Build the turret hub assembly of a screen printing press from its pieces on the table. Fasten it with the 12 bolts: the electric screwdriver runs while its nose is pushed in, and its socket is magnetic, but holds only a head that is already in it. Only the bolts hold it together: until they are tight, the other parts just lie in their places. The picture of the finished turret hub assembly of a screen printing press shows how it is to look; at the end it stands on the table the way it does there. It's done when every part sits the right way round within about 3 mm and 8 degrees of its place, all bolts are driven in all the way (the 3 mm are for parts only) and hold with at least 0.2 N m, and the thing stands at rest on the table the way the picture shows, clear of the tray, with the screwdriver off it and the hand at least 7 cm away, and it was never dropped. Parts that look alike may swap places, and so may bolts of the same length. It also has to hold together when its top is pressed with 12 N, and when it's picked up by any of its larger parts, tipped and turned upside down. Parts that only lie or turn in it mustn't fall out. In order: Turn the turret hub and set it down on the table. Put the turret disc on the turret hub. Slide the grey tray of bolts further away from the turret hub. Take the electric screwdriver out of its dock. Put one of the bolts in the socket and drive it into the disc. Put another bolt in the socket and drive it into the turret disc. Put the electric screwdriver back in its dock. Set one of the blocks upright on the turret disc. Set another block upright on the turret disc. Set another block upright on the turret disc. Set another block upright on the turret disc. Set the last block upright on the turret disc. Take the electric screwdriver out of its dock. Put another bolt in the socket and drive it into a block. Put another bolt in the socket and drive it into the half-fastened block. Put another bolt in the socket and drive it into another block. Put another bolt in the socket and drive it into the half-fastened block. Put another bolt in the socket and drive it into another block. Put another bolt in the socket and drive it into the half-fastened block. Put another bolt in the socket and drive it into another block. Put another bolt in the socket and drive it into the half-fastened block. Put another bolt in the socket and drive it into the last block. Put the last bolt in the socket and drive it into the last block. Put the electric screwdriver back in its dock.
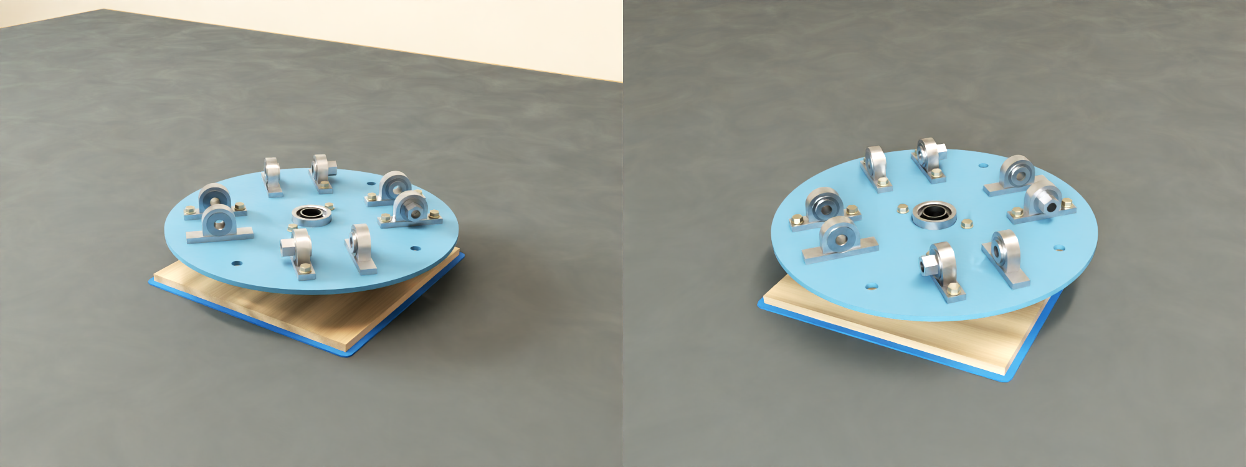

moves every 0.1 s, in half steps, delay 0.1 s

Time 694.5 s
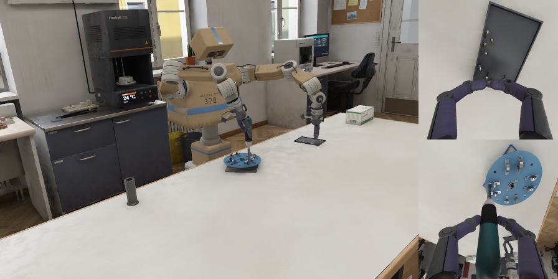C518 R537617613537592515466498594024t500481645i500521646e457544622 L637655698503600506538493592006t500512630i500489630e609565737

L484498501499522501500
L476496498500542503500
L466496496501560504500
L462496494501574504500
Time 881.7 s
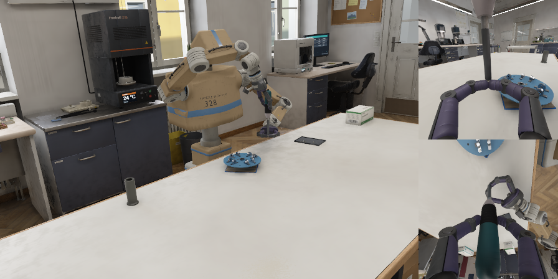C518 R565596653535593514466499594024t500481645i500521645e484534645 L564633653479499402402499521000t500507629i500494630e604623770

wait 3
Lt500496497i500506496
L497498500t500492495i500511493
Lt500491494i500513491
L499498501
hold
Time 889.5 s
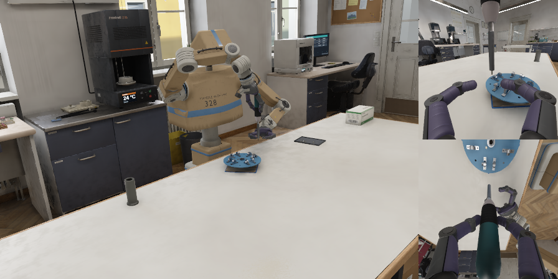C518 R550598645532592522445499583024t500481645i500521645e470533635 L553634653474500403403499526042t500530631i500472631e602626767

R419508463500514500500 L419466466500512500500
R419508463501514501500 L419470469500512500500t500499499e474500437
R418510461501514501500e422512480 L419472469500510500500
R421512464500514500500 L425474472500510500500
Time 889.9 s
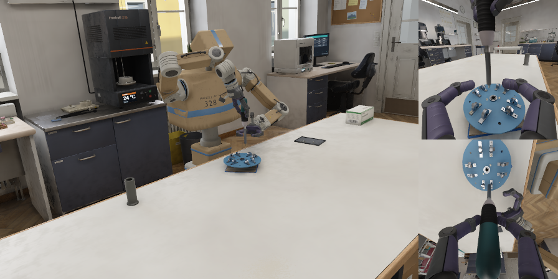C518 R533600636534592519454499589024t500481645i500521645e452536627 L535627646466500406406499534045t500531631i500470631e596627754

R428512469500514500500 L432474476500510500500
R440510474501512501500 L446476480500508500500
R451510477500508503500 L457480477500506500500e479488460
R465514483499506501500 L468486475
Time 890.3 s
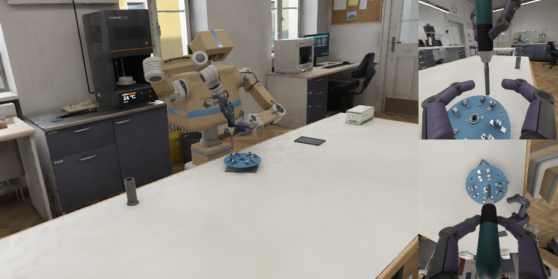C518 R517604628537592516463499593024t500481645i500521645e436540624 L520623639459500409409499541044t500531630i500470631e589627743

R478522491500504500500 L478492474
R489526497 L487494480
R497528500 L492496486
R501524504 L496496496
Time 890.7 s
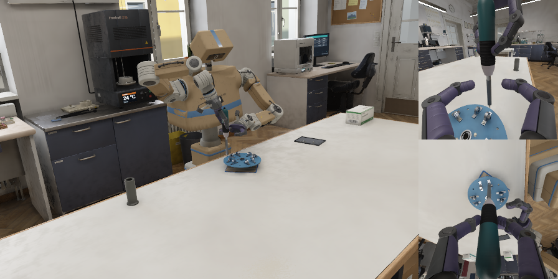C518 R512609625537592514466499594024t500481645i500521645e431544623 L515621633458500409409499542044t500531630i500470631e585626737

R501516504
R500506503
hold
hold
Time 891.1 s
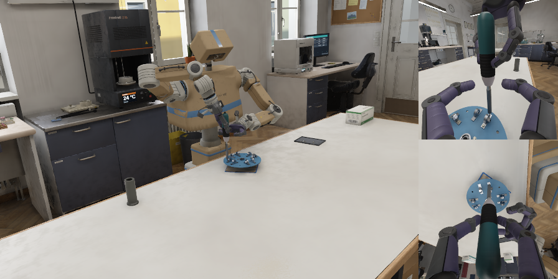C518 R512614625537592514466499594024t500481645i500521645e431546621 L514621632458500409409499542044t500531630i500470631e584626736

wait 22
R501498504499500501500
R503500506497500503500
hold
hold
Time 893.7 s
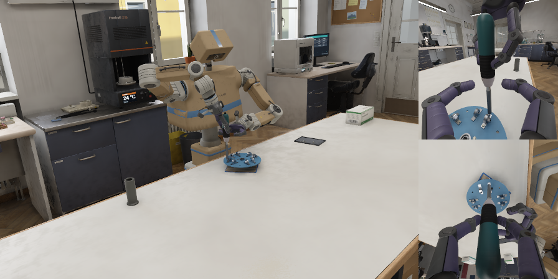C518 R512614625536592514466499594024t500481645i500521645e432546621 L514621632458500409409499542044t500531630i500470631e584626736

hold
hold
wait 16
R500498503
R500502500
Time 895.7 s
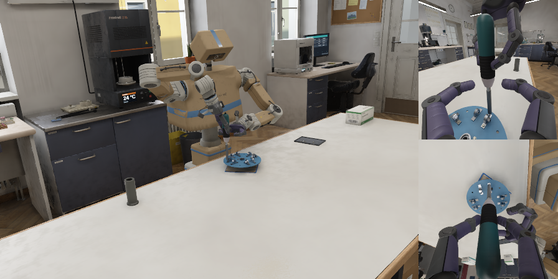C518 R512614625536593513466499594024t500481645i500521645e432545621 L514621632458500409409499542044t500531630i500470631e584626736

R501504499
hold
hold
R500496503
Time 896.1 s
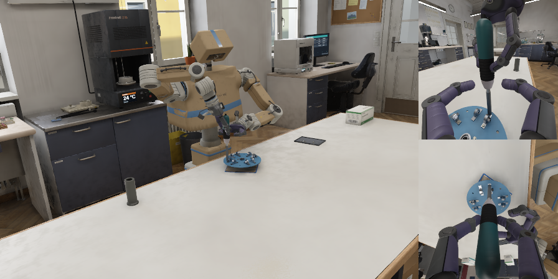C518 R513616625535593513466499594024t500481645i500521645e433546621 L514621632458500409409499542044t500531630i500470631e584626736

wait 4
L500496500
L493496487
L488496475
L486498470
L486498470
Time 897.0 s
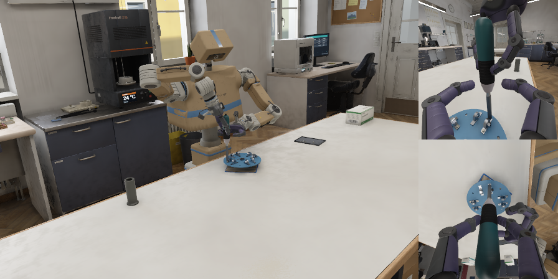C518 R513616625535593513466499594024t500481645i500521645e433546621 L513621629458500409409499542044t500531630i500470631e582625734

L488498478e484486477
L492498486
hold
L500496500
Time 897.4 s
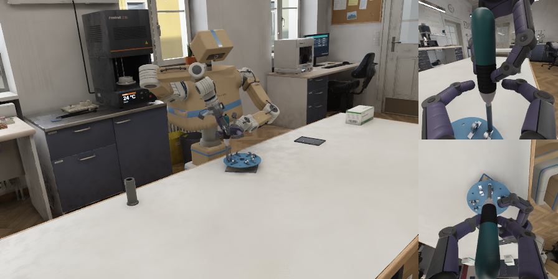C518 R513616625535593513466499594024t500481645i500521645e433546621 L510621623458500409409499542044t500530630i500470631e578623729

hold
Lt500494500i500505500
hold
Lt500495500i500505500
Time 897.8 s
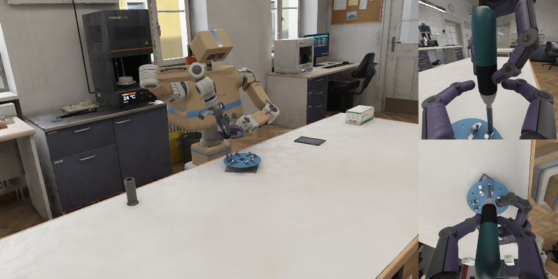C518 R513616625535593513466499594024t500481645i500521645e433546621 L510621623458500409409499542042t500529630i500471631e578623729

Lt500497500i500505500
Lt500498500i500505500
Lt500498500i500505500
Lt500501499i500503499
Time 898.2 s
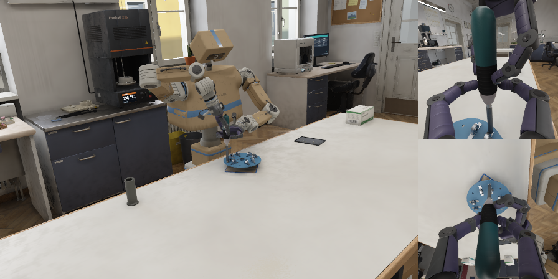C518 R513616625535593514466499594024t500481645i500521645e433546621 L510621623458500409409499542030t500523630i500477631e578623729

Lt500495497i500511494
Lt500489494i500521488
Lt500485492i500525484
Li500524485
Lt500484492i500526485
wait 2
Lt500484492
hold
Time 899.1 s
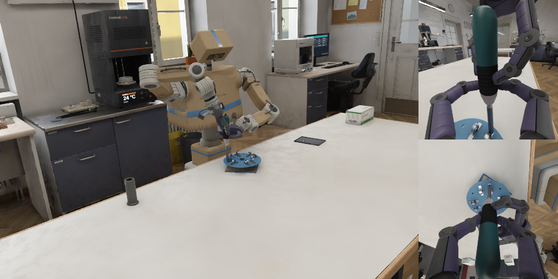C518 R513616625535593514466499594024t500481645i500521645e433546621 L510621623458500409409499542024t500521629i500480630e578623729

Li500526484
hold
R500496503 L498498504
R500498503 L498500504
R500500503 L498502504
R500502503 L498504504
R500502503 L498504504
L500504503
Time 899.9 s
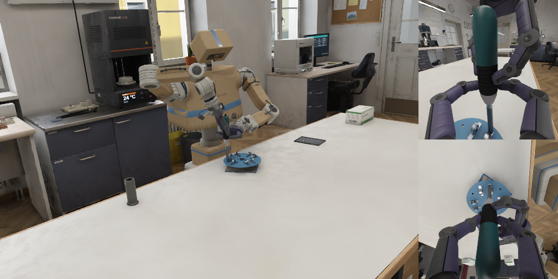C518 R513616625536592513466499594024t500481645i500521645e432546621 L510621623458500409409499542024t500521629i500480630e577623729

R501500501i500460478
hold
hold
Re505514493 Le480528516
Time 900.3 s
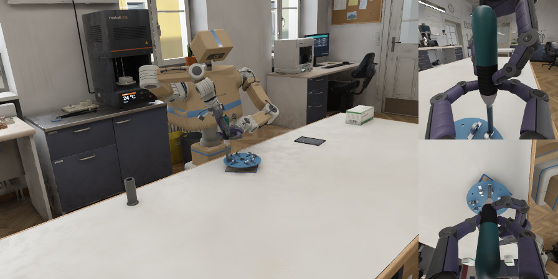C518 R513617625536592513466499594024t500481645i500521645e433547621 L510622623458500409409499542024t500521629i500480630e577623729

R500500503 L500502506
R500502503 L500504506
hold
hold
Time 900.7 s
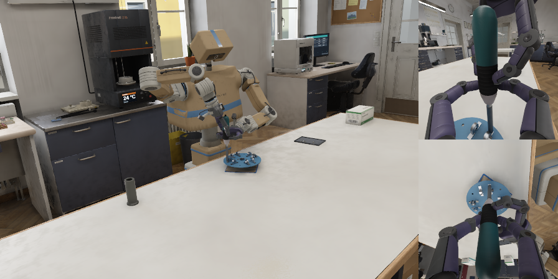C518 R513617625536592514466499594024t500481645i500521645e433548620 L510622623458500409409499542024t500521629i500480630e575627731

hold
L498504504
R500502503
hold
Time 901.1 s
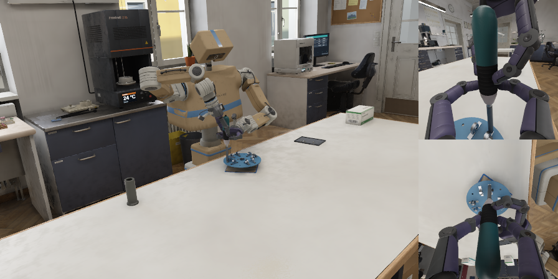C518 R513617625536592514466499594024t500481645i500521645e433548620 L510622623458499409409499542024t500521629i500480630e574627731

hold
L501504504
hold
hold
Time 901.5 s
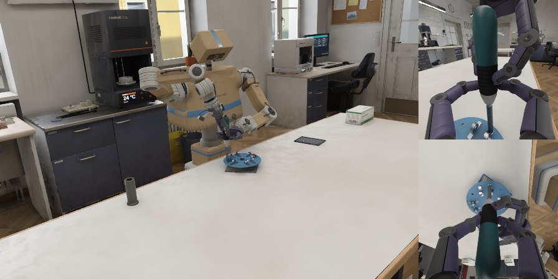C518 R513617625536592514466499594024t500481645i500521645e433549620 L510622623458499409409499542024t500521629i500480630e574627731

hold
R500502503 L500504503
hold
hold
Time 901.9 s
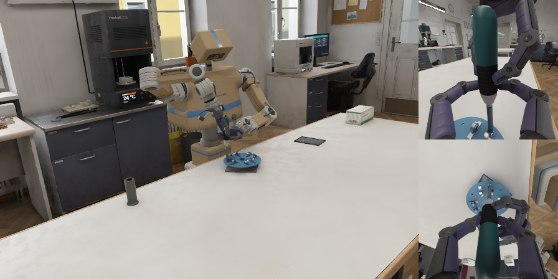C518 R513618625536592513466499594024t500481645i500521645e433549620 L510623623458500409409499542024t500521629i500480630e574627731

hold
L501504504
hold
hold
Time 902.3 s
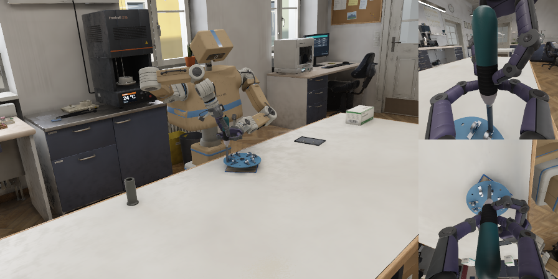C518 R512618625536592513466499594024t500481645i500521645e433549620 L510623623458499409409499542024t500521629i500480630e574627731

hold
R500500503 L500504503
hold
hold
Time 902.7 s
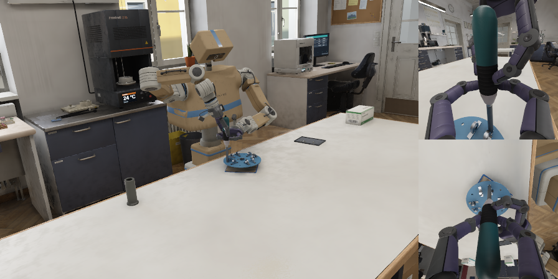C518 R512618625536593513466499594024t500481645i500521645e433549620 L510623623458500409409499542024t500521629i500480630e574627731

R501500501 L501504504
hold
R500500503
hold
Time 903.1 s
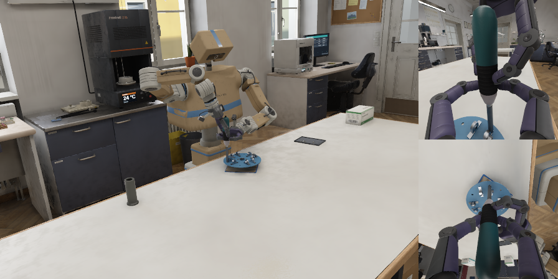C518 R513618625536592514466499594024t500481645i500521645e433549620 L510623623458500409409499542024t500521629i500480630e574627731

hold
L500504506t500484490i500526485
R501500501
Lt500484491
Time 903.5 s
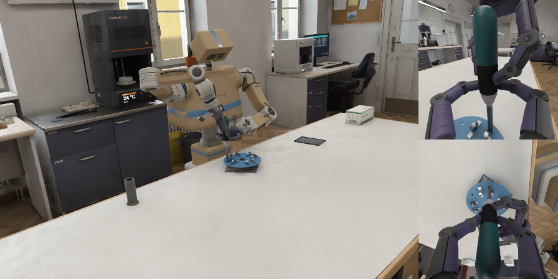C518 R512618625535592514466499594024t500481645i500521645e433549620 L510623623458500409409499542024t500521629i500480630e574627731

L500504503
hold
hold
R500500503 L501504504t500485492i500526485
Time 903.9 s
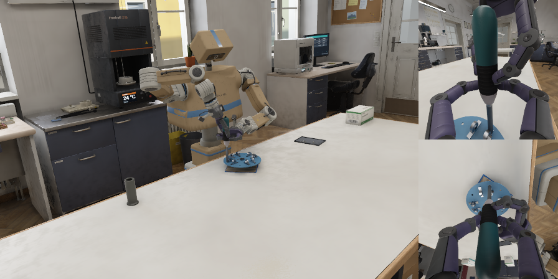C518 R512618625535593513466499594024t500481645i500521645e433549620 L510623623458500409409499542024t500521629i500480630e574627731

Lt500493496i500514494
Lt500501500i500501500
Lt500502500i500498500
Lt500504500i500496500
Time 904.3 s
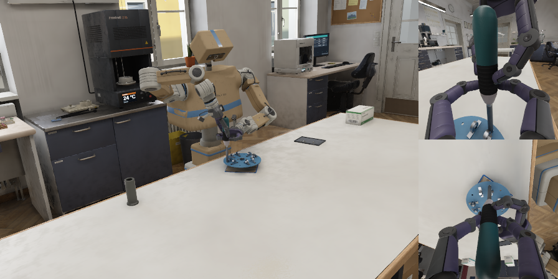C518 R512618625536592513466499594024t500481645i500521645e433549620 L510623623458500409409499542026t500522629i500479631e574627731

Lt500509500i500491499
Li500491500
Lt500504501i500494500
Li500498500
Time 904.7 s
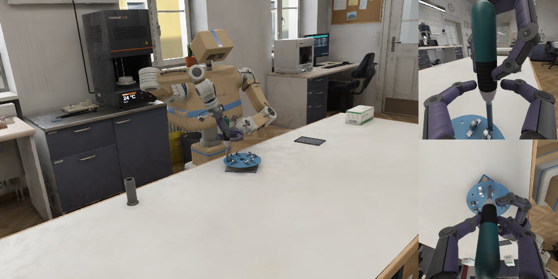C518 R512618624536592513466499594024t500481645i500521645e432549620 L510624623458500409409499542042t500530629i500471630e574627732

R501500504
R500496503 Li500501500
R500492503
R500490503
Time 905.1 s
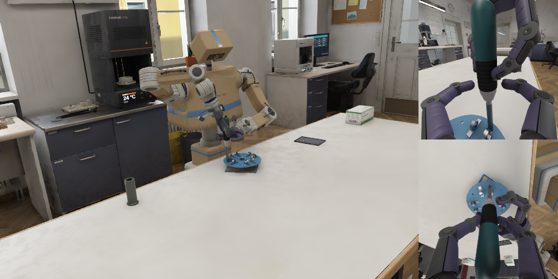C518 R513617624536592513466499594024t500481645i500521645e433549620 L510624623458500409409499542044t500530630i500470630e574627732

R501492504
R501492504
hold
hold
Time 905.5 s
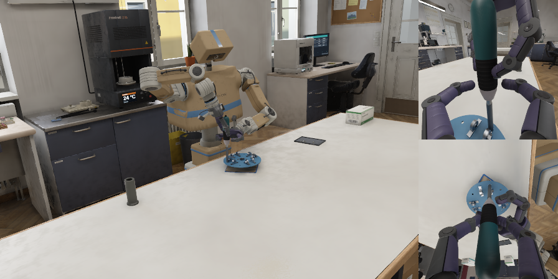C518 R513617625535593514466499594024t500481645i500521645e433548620 L510624623458500409409499542044t500530630i500470630e574628732

hold
hold
hold
hold
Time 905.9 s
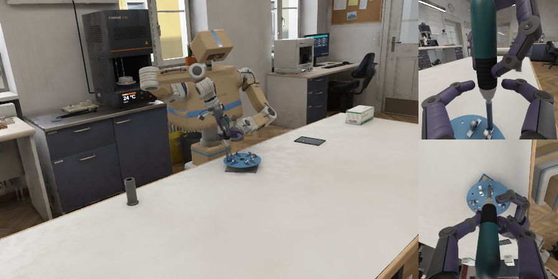C518 R513617625536593513466499594024t500481645i500521645e433548620 L510624623458500409409499542044t500530630i500470630e574627732

hold
hold
hold
hold
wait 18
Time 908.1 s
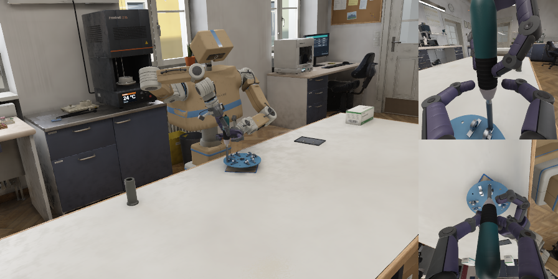C518 R513617625535593513466499594024t500481645i500521645e433548620 L510624623458500409409499542044t500530630i500470630e574627732

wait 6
L502498509
L510500526
L524500546t500492500i500507500
L543500561500500497500t500487500i500512500
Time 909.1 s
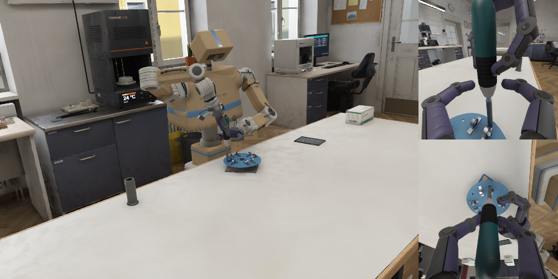C518 R513617624535593514466499594024t500481645i500521645e433548620 L511625625458500409409499542044t500530630i500470630e575628734

L557504567500502492500t500488500i500512500e564500555
L568508562500502489500t500492500i500512500
L580512557502502485500t500495500i500505500e574476557
L583512551503502483500t500495500i500505500
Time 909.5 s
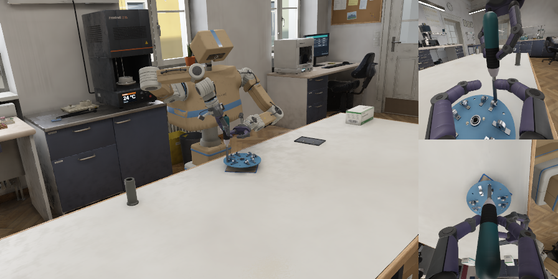C518 R513617625535593514466499594024t500481645i500521645e433548620 L523626638458503409409503542018t500517630i500483631e588629746

L583514551506502483500t500503499i500504498
L584512550511502482500t500497496i500514493e567454552
L587510550513502482500t500490492i500522486
L587508547516502482500t500487492i500521487
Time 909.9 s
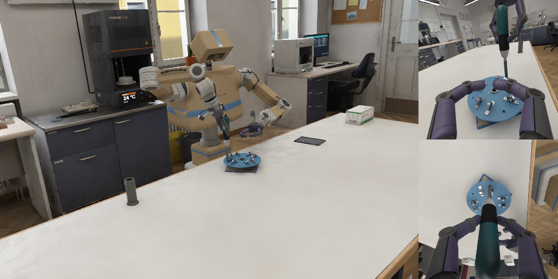C518 R513617625535593514466499594024t500481645i500521645e433548620 L541630649458513410411512543009t500515629i500490628e603622759

L590506547519502482500t500491496i500510495
L592508549522502482500t500501504i500491506e549426544
L592512549525502483500t500502504
L589512549526504481500
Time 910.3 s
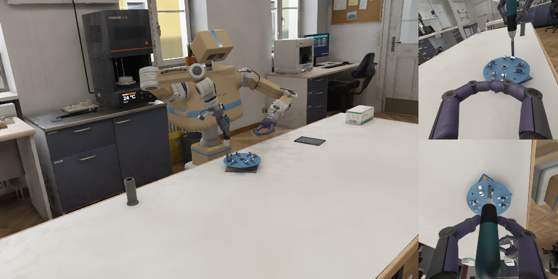C518 R513617625535593513466499594024t500481645i500521645e433549620 L560633660460530413413518546000t500510627i500497627e614608770

L589510549528504480500
L589510549530504480500
L587510547533504480500
L585510547535502479500e511442498
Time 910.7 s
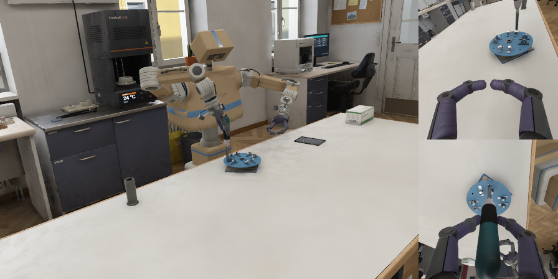C518 R513617625535593513466499594024t500481645i500521645e433549620 L579636670464552423417520552006t500512630i500489631e620595778

L586512549536502477500
L590514547539504477500
L592516546542504478500
L589512546543504476500
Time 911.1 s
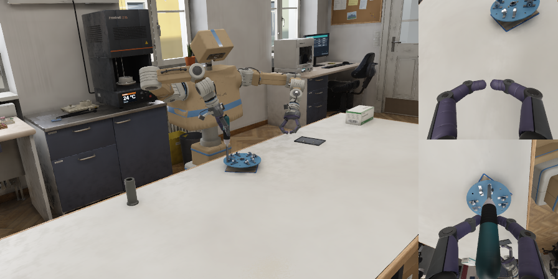C518 R513617625535593513466499594024t500481645i500521645e433548620 L597640681472575440422518559006t500512630i500489631e622584777

L587510547543504476500
L582510544546504476500e491442429
Re503500500 L578510543546504476500e485432419
R496496501 L575504540543504476500e478436417
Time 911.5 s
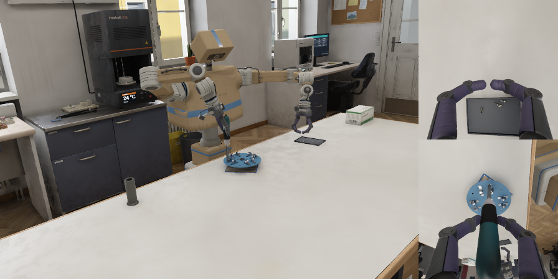C518 R513617625536593513466500594024t500481645i500521645e433549620 L616645691483593467426511567006t500512630i500489631e621575767

L567504537539504477500e471448418
L557516532532502481500e472472425
L544520522523500487500
L525526512513500491500
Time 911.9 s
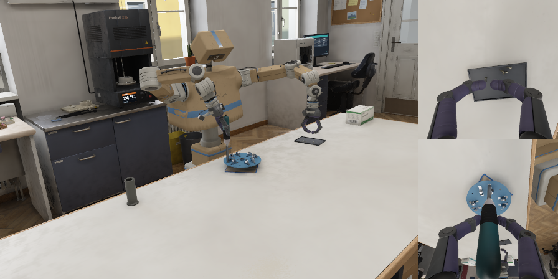C518 R513616625535593513466499594024t500481645i500521646e432548620 L631648699496600494429502571006t500512630i500489631e617565753

L510534507
L503524503
L499514501
L499506501
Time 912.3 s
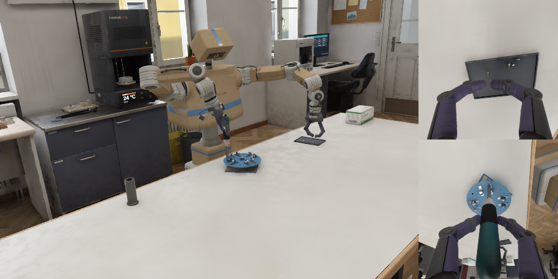C518 R513617625535593513466499594024t500481645i500521646e432547620 L635655701500600500429500571006t500512630i500489631e616568748

hold
hold
L497496503
hold
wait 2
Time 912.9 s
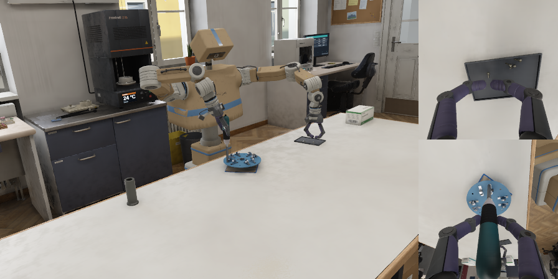C518 R513617625535593513466499594024t500481645i500521646e432547620 L635656701500600500429500571006t500512630i500489631e616568748

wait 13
L497500503
L498508504
L498518504
L498518504
L497514503
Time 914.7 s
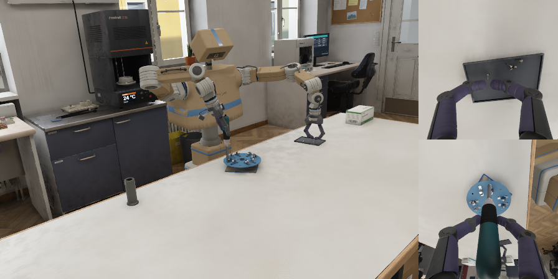C518 R513617625535593513466499594024t500481645i500521646e432547620 L635658701500600500429500571006t500512630i500489631e616570748

L498510504
L497508503
L499506501
L499504501
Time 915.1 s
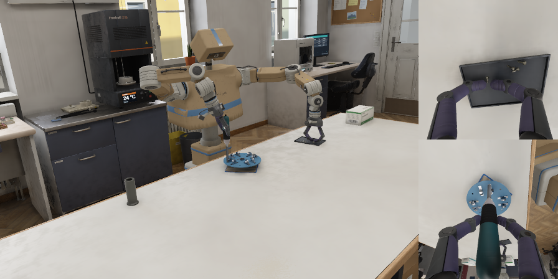C518 R513617625535593513466499594024t500481645i500521646e432547620 L635661701500600500429500571006t500512630i500489631e616571748

hold
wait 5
L498498504
L498500504
hold
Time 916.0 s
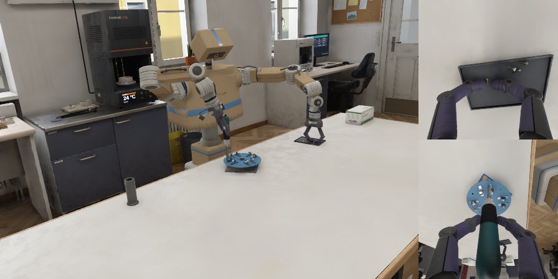C518 R513617625535593513466499594024t500481645i500521646e432547620 L635662701500600500429500571006t500512630i500489630e616572748

L497500503501500499500i500499500
hold
Lt500501501
Li500499501
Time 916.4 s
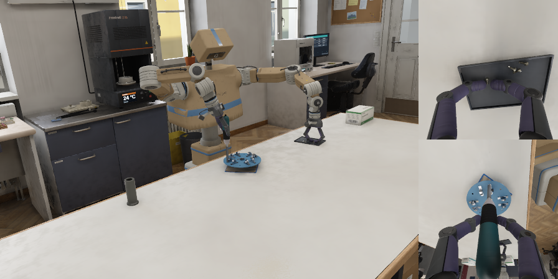C518 R513617625535593513466499594024t500481645i500521646e432547620 L635662701501600500429500571006t500511629i500489630e616572747

hold
L499500501
L497500500
L497500500
hold
L497500500
Lt500496501i500504501
hold
